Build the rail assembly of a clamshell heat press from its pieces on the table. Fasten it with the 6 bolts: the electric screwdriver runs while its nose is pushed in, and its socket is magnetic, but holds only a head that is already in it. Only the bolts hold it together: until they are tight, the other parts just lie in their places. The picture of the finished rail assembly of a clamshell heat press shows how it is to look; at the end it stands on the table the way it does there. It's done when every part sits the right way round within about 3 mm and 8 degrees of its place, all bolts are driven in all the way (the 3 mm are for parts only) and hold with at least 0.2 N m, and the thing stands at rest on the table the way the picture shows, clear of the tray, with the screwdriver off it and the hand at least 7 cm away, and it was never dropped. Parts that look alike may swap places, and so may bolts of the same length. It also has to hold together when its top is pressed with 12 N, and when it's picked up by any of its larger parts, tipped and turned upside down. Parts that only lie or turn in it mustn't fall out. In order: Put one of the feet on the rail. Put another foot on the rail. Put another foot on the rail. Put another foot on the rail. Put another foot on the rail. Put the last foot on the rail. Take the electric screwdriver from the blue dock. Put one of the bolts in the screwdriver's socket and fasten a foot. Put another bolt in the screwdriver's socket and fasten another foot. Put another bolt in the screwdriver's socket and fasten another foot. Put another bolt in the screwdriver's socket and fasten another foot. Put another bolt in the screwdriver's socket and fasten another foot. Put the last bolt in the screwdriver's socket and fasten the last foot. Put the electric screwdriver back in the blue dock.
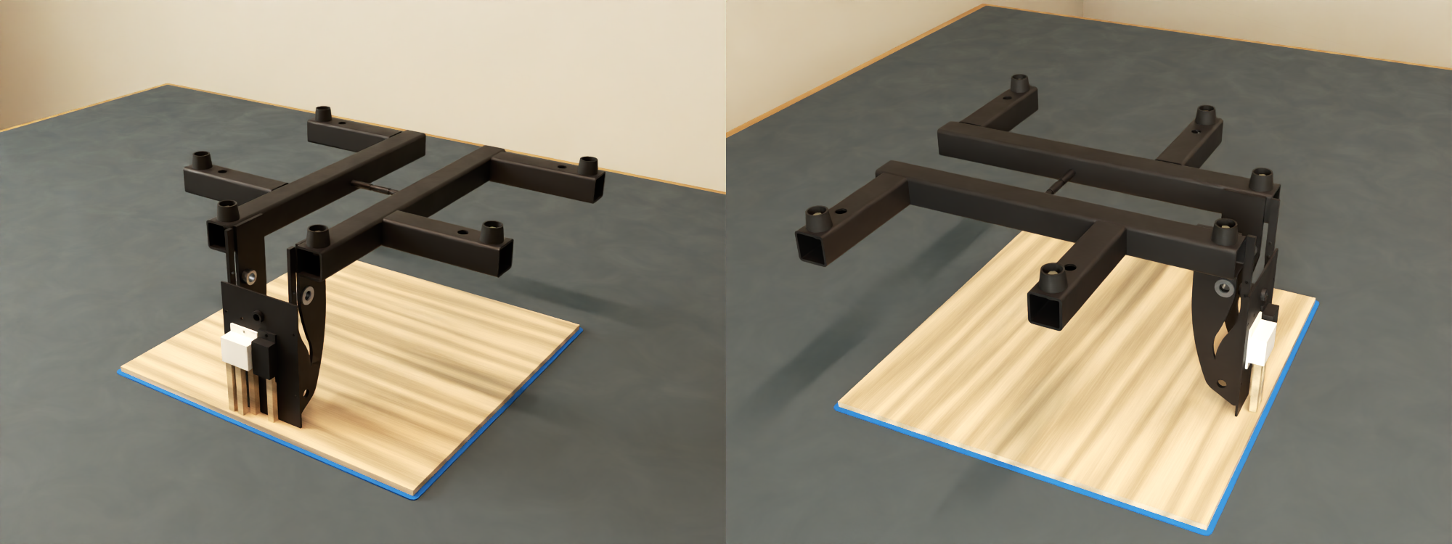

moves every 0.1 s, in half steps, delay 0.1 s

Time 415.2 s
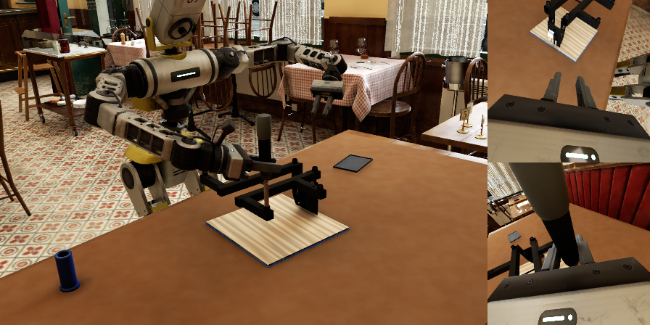C522 R515606509593526525526500403029e408575538 L559615646461564434414500550030e535573737

R500510500
hold
R500510500
hold
R500510500
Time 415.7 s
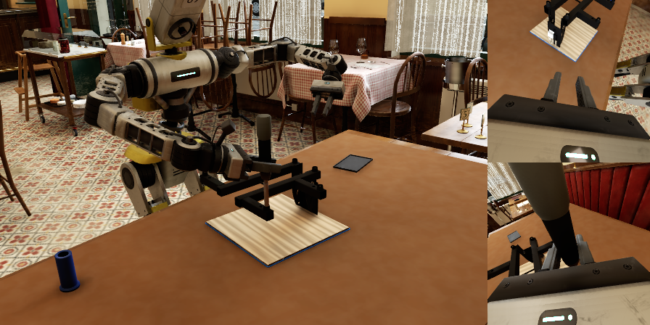C522 R515606509593526525526500403029e408575538 L559615646461564434414500550030e535573737

hold
R500512500
hold
hold
hold
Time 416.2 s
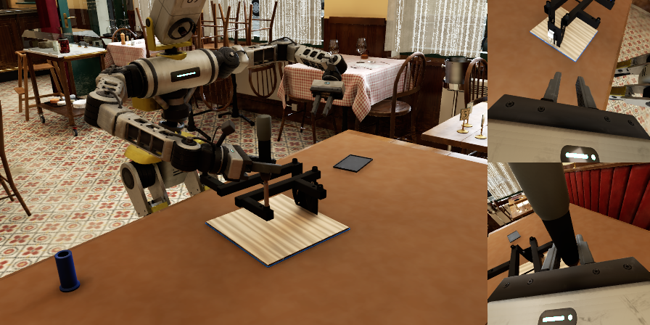C522 R515606509593526525526500403029e408576538 L559615646461564434414500550030e535573737

hold
hold
hold
hold
R500510500
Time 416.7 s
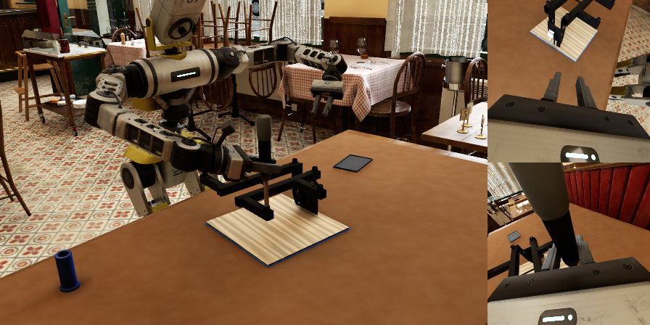C522 R515607510593526525526500404029e408575538 L559615646461564434414500550030e535573737

hold
R500506500
R500500500
R500498500
hold
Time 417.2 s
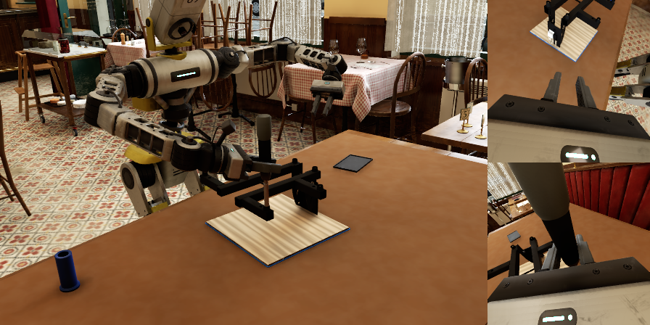C522 R515606509593526525526500403029e408575538 L559615646461564434414500550030e535573737

hold
hold
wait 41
R500500500
R500482500
R496460500e492470499
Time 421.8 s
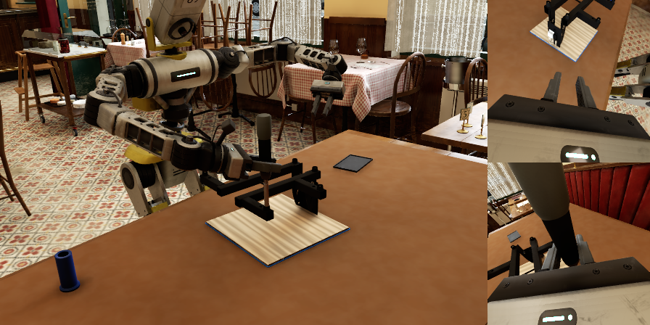C522 R515605509593527525526500403029e408575538 L559616645461564434414499550030e535573737

R473436494500508500500 Le500498500
R445438490498518502500e424450498
R421458484500522502500
R406468481500522502500
R398486482500522502500
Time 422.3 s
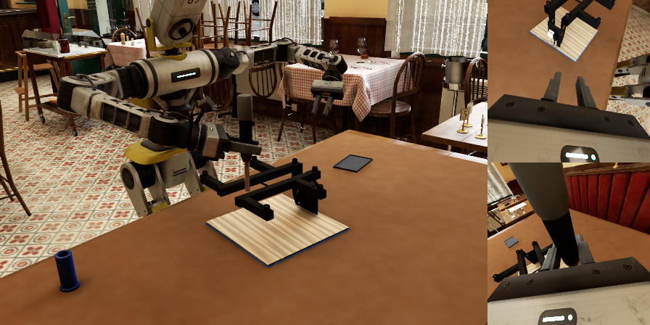C522 R499593506595528510511500401029e387564539 L559615646461564434414500550030e535573737

R398492482500522502500
R398498482500522502500
R396502482500524502500
R396506482500524502500
R398508482500522502500e415542547
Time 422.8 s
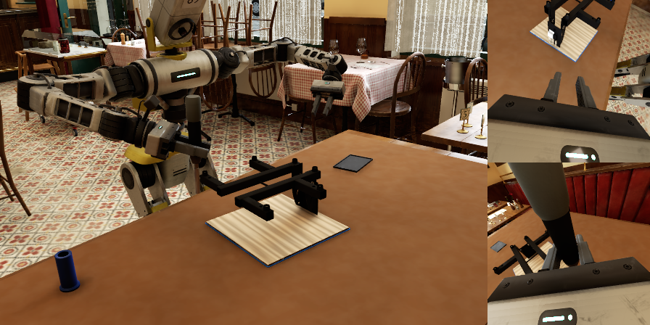C522 R470593501595530488488500401029e359566549 L559615646461564434414500550030e535573737

R398512482500522500500
R396514480500524500500e430550556
R396514480500524500500
R396516482500522500500e447536560
R396522482500524502500 Le500502500
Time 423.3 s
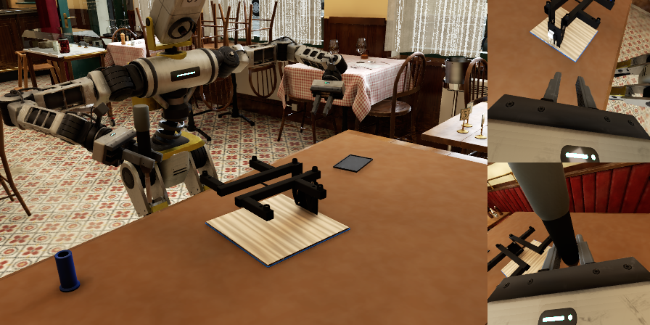C522 R442597496590529468466500406029e341580565 L559615646461564434414499550030e535572737

R398522480498524500500e459528561
R398524478498524500500
R398524478500522500500
R398530482500522498500
R398534482498524498500
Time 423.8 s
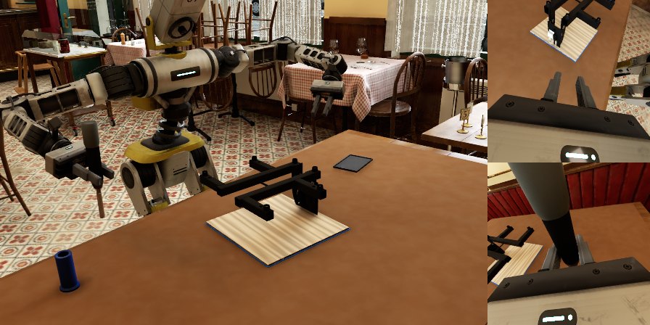C522 R413604491581529448446500416029e331588581 L559615646461564434414500550030e535572737

R402540482498524498500
R411548485500524498500e493540543
R433564487500520498500
R457578491500516498500
R478582496
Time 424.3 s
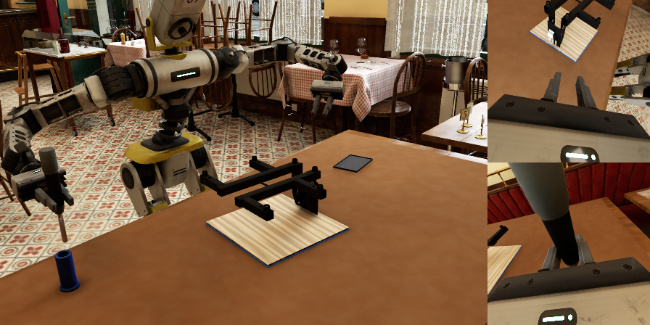C522 R392620487569526433430500428029e331599592 L559615646461564434414500550030e535573737

R492578501
R500566502
R500554502
R500540502
R500528500
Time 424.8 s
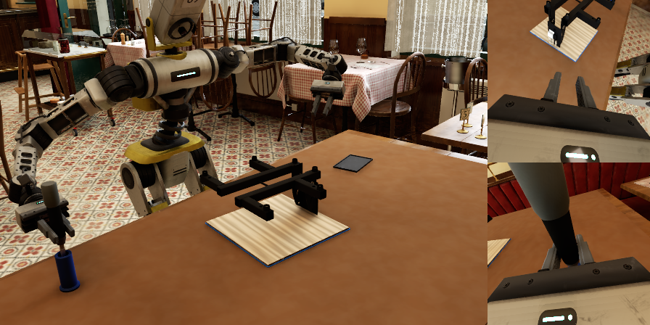C522 R391638487569526432430500429029e336610593 L559615646461564434414500550030e535573737

R500516500
hold
hold
hold
hold
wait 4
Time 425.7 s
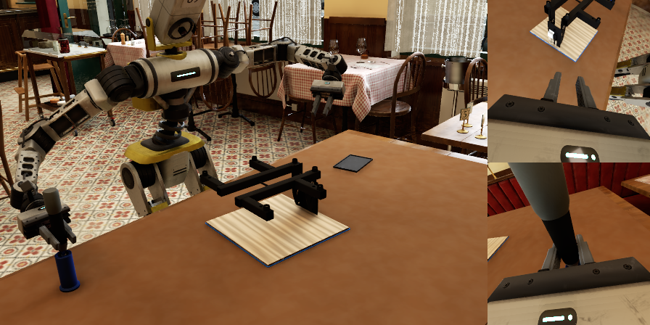C522 R391640487569527432430500429029e336612593 L559615646461564434414500550030e535573737

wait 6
R500502500
R500510500
R498518500
R498520502
R500518502
R500512500
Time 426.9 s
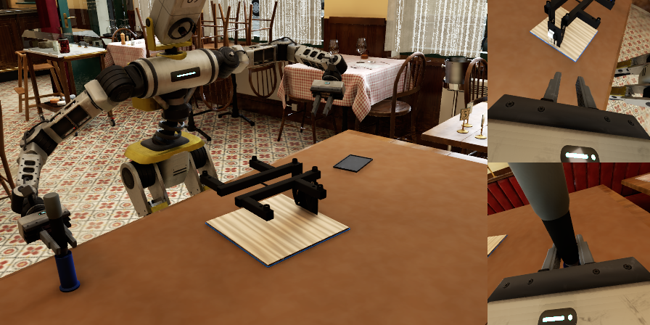C522 R391644487569526432430500429029e338615593 L559615646461564434414500550030e535573737

R500506500
hold
hold
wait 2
R500500500498500500540
R500500500498500500540
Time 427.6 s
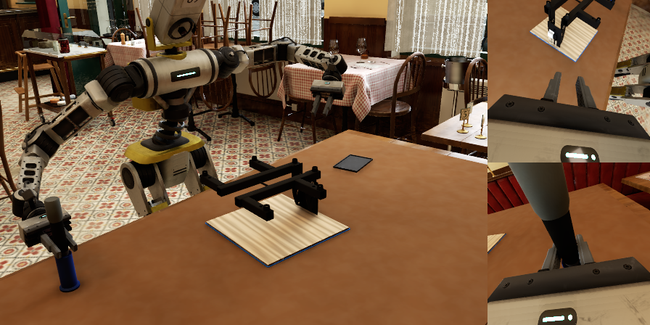C522 R391645487569526432430500429029e339616593 L559615646461564434414500550030e535573737

R500500502500500500539
hold
R500498500
R500482500
R500462500
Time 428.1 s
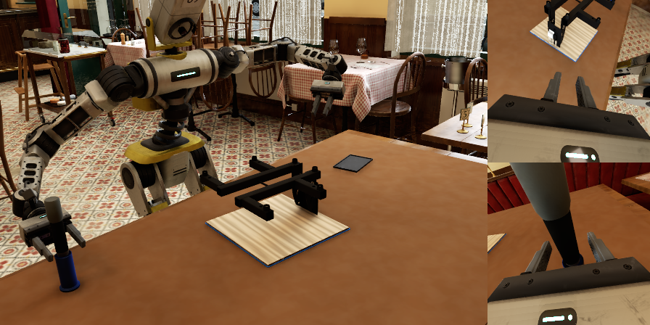C522 R391645487569526432430500429069e338614593 L559615646461564434414500550030e535573737

R500438500
R500420498
R500412498
R500414500e476446498
R502422500
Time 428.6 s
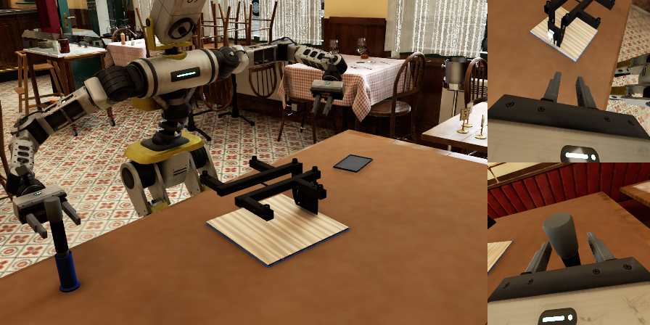C522 R391625487568526432430500429069e331600592 L559615646461564434414500550030e535573737

R502432500
R500444500
R500454500
R500466498
R500476500
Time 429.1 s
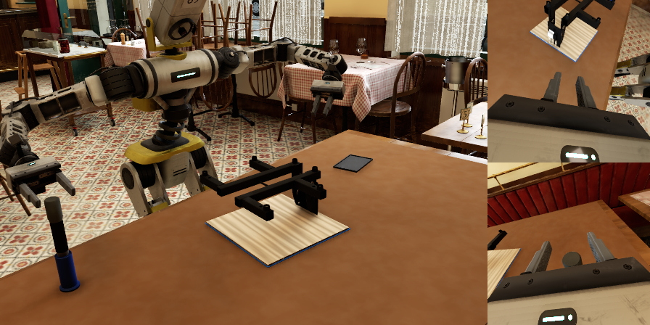C522 R391609487568526432430500429069e328591592 L559615646461564434414500550030e535573737

R500488500
hold
hold
hold
hold
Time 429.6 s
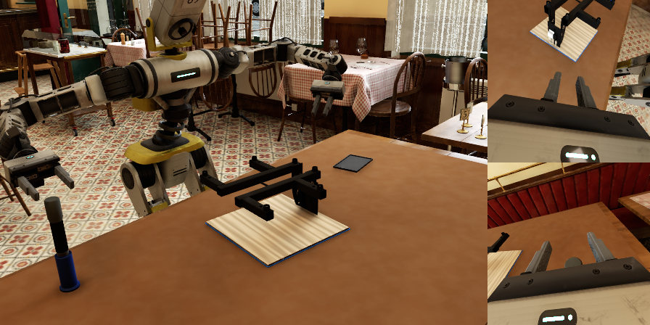C522 R391607487569526432430500429069e328590592 L559615646461564434414500550030e535573737

hold
hold
hold
hold
hold
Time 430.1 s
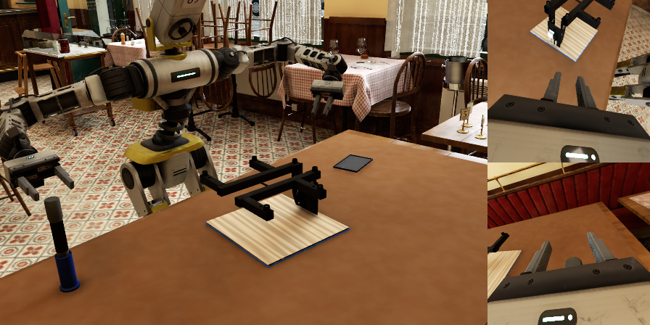C522 R391607487569526432430500429069e328590592 L559615646461564434414500550030e535573737

done
